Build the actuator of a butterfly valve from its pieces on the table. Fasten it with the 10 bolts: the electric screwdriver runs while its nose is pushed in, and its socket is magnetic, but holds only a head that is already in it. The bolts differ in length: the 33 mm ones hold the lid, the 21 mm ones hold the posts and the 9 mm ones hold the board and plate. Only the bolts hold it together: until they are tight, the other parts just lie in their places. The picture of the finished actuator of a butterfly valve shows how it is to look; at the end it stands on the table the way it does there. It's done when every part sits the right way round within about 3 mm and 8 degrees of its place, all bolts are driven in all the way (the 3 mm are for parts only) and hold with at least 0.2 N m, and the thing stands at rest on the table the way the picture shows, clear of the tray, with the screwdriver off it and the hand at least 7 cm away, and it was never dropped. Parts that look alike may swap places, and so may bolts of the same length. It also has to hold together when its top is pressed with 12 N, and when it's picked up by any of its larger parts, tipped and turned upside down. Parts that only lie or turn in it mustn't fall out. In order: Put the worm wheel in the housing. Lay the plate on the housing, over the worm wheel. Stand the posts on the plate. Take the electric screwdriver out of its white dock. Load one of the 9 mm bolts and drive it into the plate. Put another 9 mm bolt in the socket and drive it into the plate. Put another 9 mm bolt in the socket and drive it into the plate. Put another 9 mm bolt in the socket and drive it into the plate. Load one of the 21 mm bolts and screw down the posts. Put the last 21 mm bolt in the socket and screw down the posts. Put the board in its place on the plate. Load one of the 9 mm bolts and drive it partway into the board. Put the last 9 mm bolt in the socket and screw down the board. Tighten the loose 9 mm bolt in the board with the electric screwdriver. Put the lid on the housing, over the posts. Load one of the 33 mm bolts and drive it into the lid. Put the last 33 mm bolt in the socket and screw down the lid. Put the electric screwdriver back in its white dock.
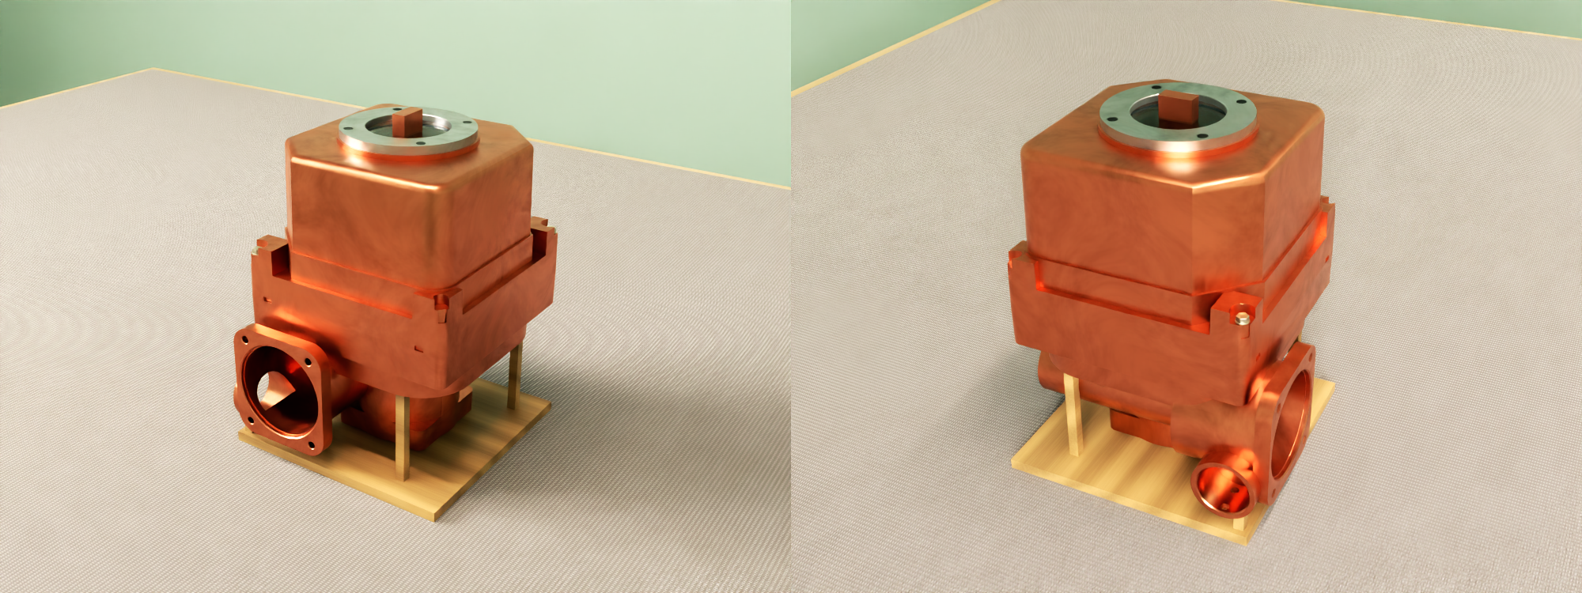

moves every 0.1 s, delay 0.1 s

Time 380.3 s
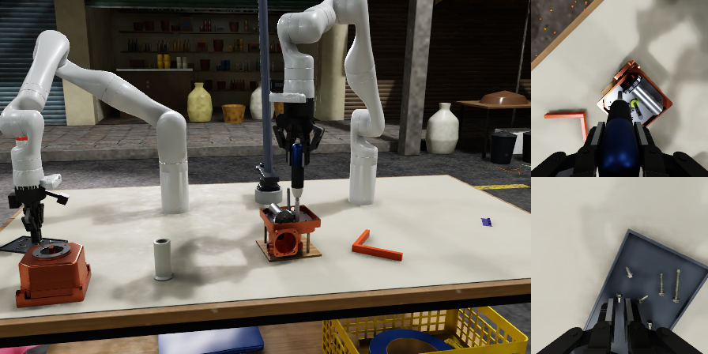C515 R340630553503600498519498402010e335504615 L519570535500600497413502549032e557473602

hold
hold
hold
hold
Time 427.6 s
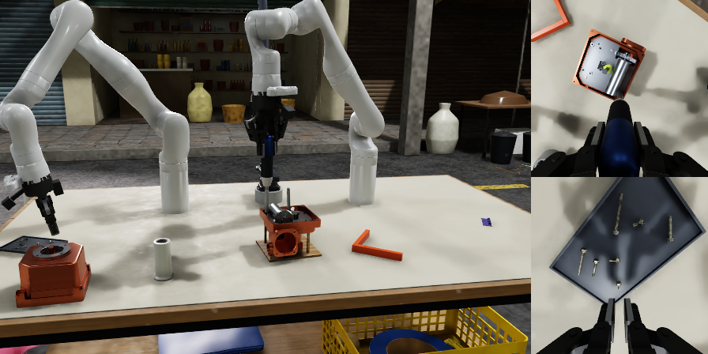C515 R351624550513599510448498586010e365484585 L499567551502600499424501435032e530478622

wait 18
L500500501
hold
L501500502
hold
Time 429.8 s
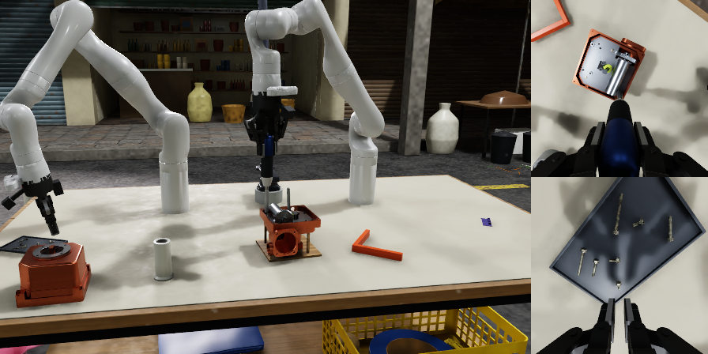C515 R351624550513599510448498586010e365484585 L499567551502600499424501435032e530477622

hold
L500500499
L500502499
L500504499
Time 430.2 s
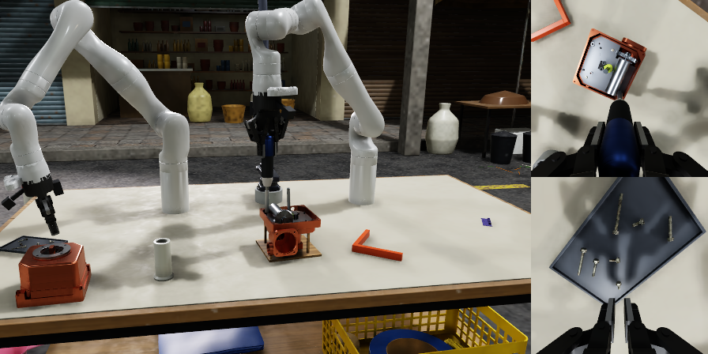C515 R351624550513599510448498586010e365484585 L499568551502600499424501435032e530478622

L500503500
hold
L500499500
hold
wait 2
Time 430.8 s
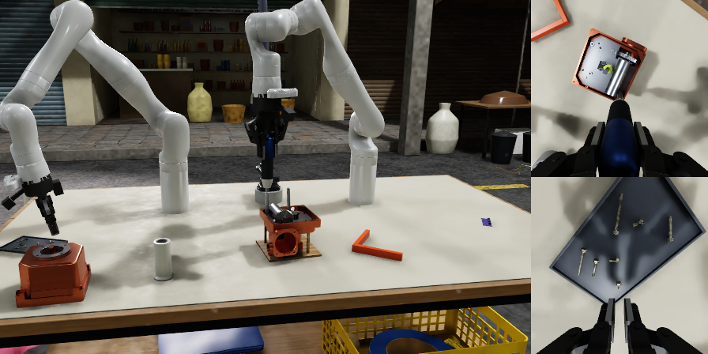C515 R351624550513599510448498586010e365484585 L499569551502600499424501435032e530478622

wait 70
L500500500
R500502500500499500500 L500501501
R500505500500497500500 L500503501
R501509500500496499500 L500505501
R502511500500496499500 L499506500
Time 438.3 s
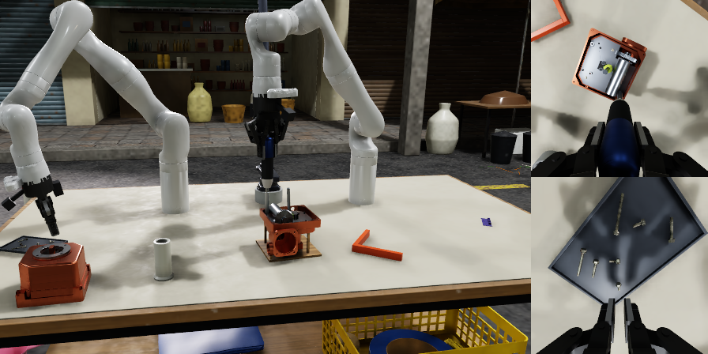C515 R351626550513599510446498584010e364485584 L499569551502600499424500435032e530478622

R501512501500497500500
R500510501 L500505500
R500506500
hold
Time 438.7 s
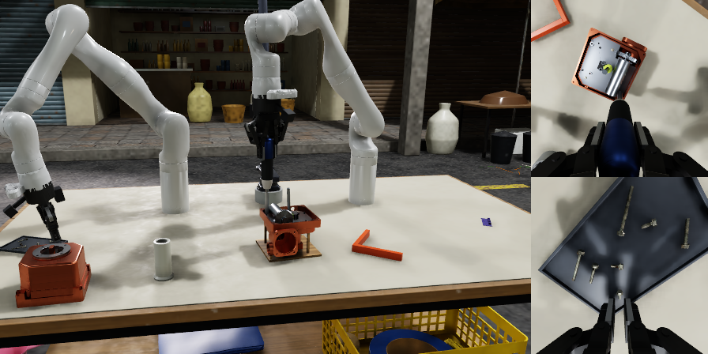C515 R351630550513599511443498582010e363487582 L499570551502600499424501435032e530478622

R500503500
hold
hold
L500505501
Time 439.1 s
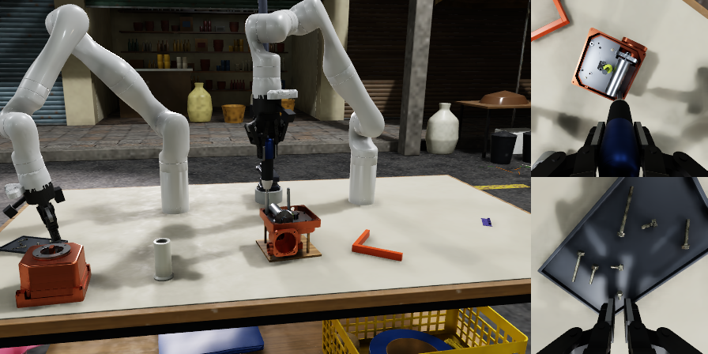C515 R351630550513599511443498582010e363487582 L499570551502600499424501435032e530478622

hold
hold
L499504500
hold
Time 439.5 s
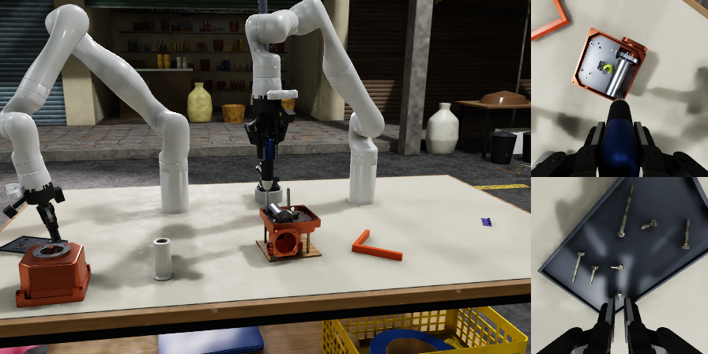C515 R351630550513599511443498582010e363487582 L499570551502600499424501435032e530478622

hold
hold
hold
L500504500
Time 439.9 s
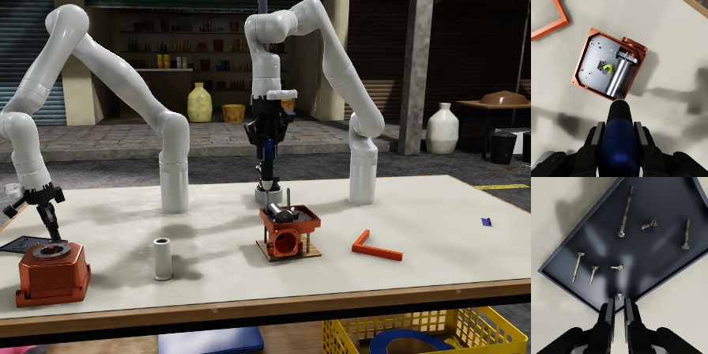C515 R351630550513599511443498582010e363487582 L499570551502600499424501435032e530478622

hold
hold
L500504501
hold
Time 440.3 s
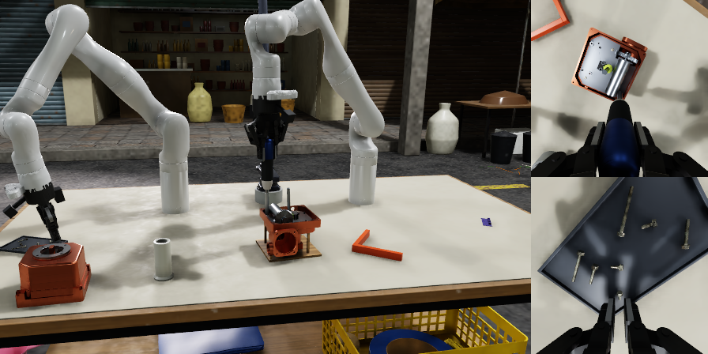C515 R351630550513599511443498582010e363487582 L499570551502600499424501435032e530478622

L500504501
hold
hold
hold
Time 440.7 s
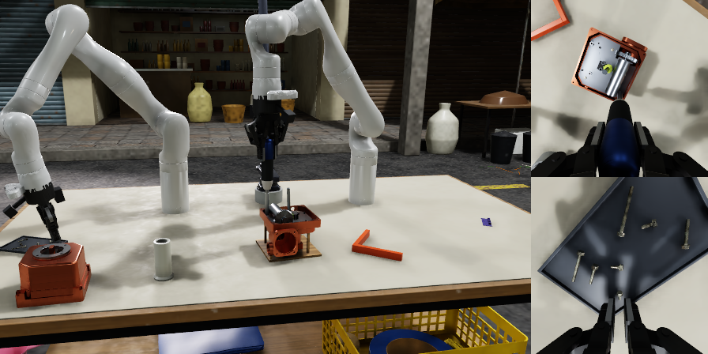C515 R351630550513599511443498582010e363487582 L499570551502600499424501435032e530478622

hold
L500504500
hold
hold
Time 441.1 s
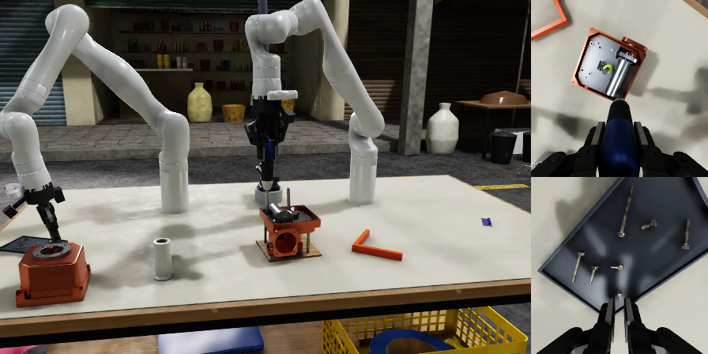C515 R351630550513599511443498582010e363487582 L499570551502600499424501435032e530478622

L500505500
hold
hold
hold
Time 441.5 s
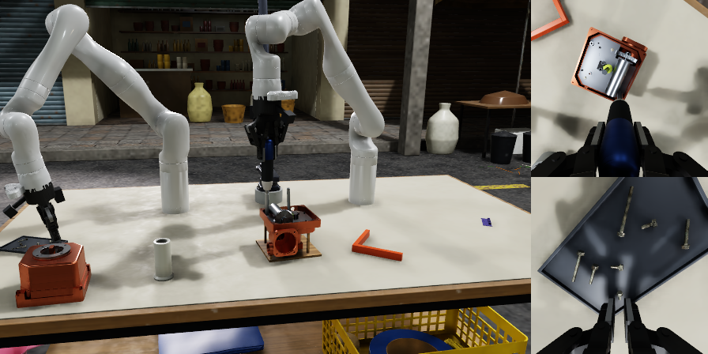C515 R351630550513599511443498582010e363487582 L499570551502600499424501435032e530478622

hold
hold
hold
hold
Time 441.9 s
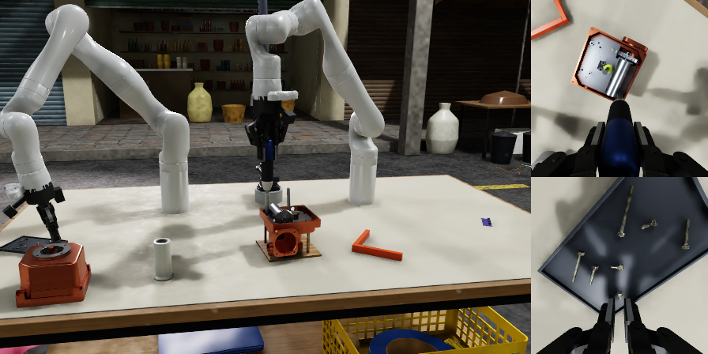C515 R351630550513599511443498582010e363487582 L499570551502600499424501435032e530478622

hold
L500504501
hold
L500505500
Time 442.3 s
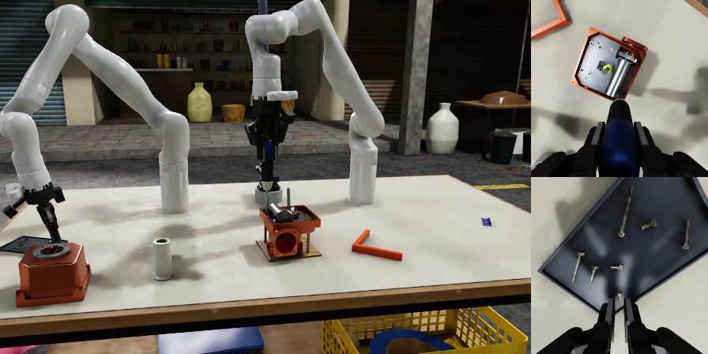C515 R351630550513599511443498582010e363487582 L499570551502600499424501435032e530478622

L500505500
hold
hold
hold
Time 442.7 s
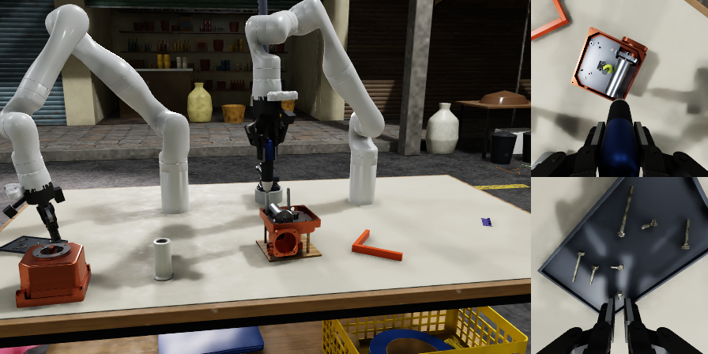C515 R351630550513599511443498582010e363487582 L499570551502600499424501435032e530478622

hold
hold
hold
hold
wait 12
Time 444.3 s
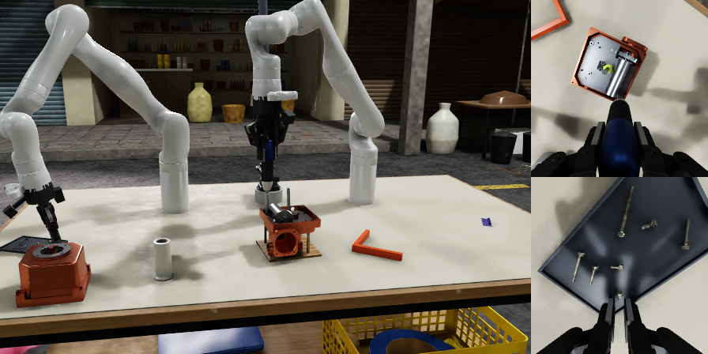C515 R351630550513599511443498582010e363487582 L499570551502600499424501435032e530478622

hold
hold
hold
hold
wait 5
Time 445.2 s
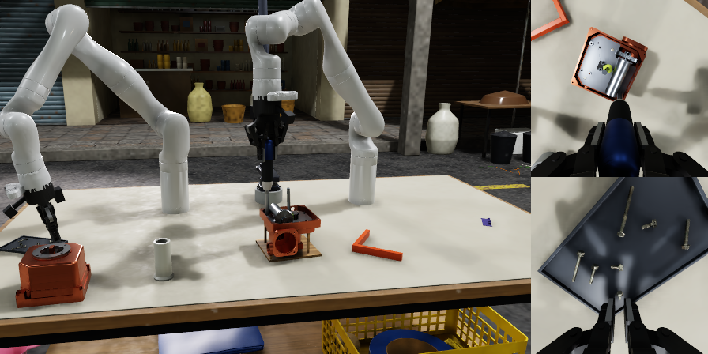C515 R351630550513599511443498582010e363487582 L499570551502600499424501435032e530478622

hold
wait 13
R499501500
R499500499
R498500499
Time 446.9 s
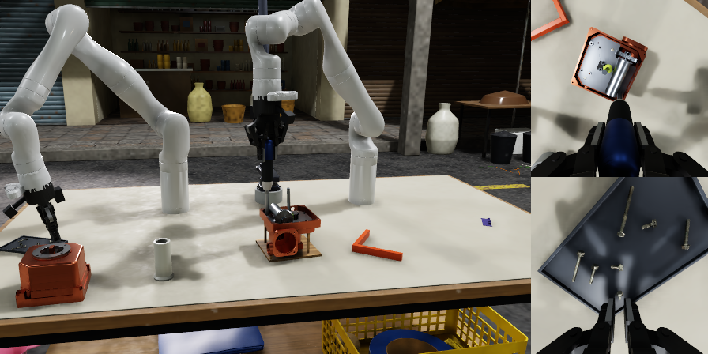C515 R351630550513599511443498582010e363487582 L499570551502600499424501435032e530478622

R498501499
R498503500
R499504500
hold
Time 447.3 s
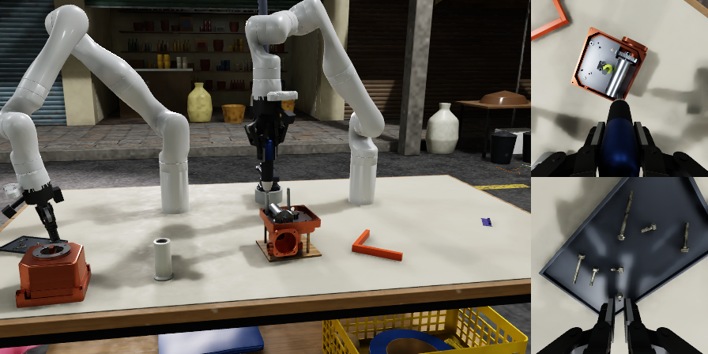C515 R351630549513599511443498582010e362487582 L499570551502600499424501435032e530478622

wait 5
R499503500500500500500
hold
hold
hold
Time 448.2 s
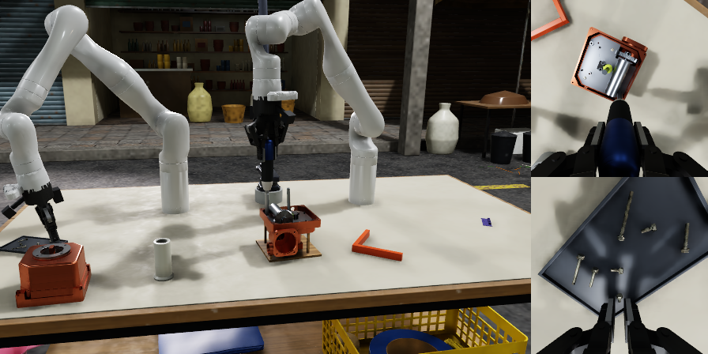C515 R351630549513599511443498582010e362487582 L499570551502600499424501435032e530478622

hold
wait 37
R500503500500500500490
hold
hold
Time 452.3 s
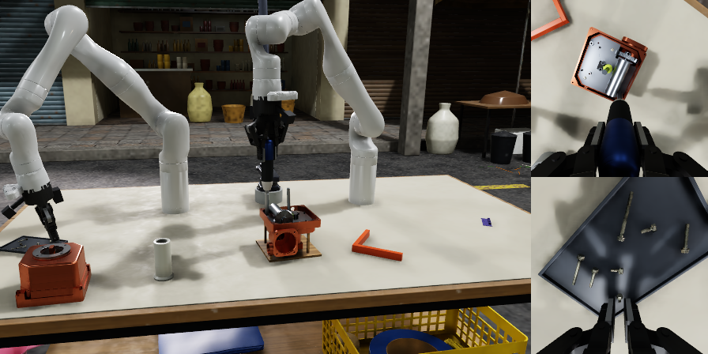C515 R350630549513599511443498582004e362487582 L499570551502600499424501435032e530478622

hold
hold
R501501502 L500501500
R502495502 L500495501
